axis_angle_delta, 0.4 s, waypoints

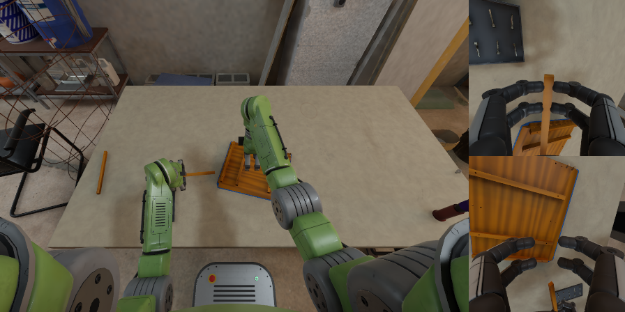R 520 -66 901, -17 0 -99, -98 1 17, 32, tips 18 -24 130, 18 24 131, -18 24 130, -18 -24 131. L 492 231 843, 45 5 -89, 88 13 45, 9, tips 18 14 129, 18 -11 128, -18 -12 128, -18 12 128. Base. Head 0 56. Camera 105 1 1571, 56 0 -83, 0 -100 0

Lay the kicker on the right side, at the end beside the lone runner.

right position: 0.6 1.2 0.2; rotation: 0.03 1.00 -0.06 0.5; thumb: 0.0 0.0 0.0; index: 0.0 0.0 0.0; middle: 0.0 0.1 0.0; ring: 0.0 0.0 0.0
left position: 1.8 -9.3 0.6; rotation: 0.07 -0.99 -0.16 27.0; gripper: 0.0; thumb: 0.0 -0.3 -0.2; index: 0.0 0.6 -0.3; middle: 0.0 0.6 -0.3; ring: 0.0 -0.7 -0.3
base: 0.0 0.0 0.0
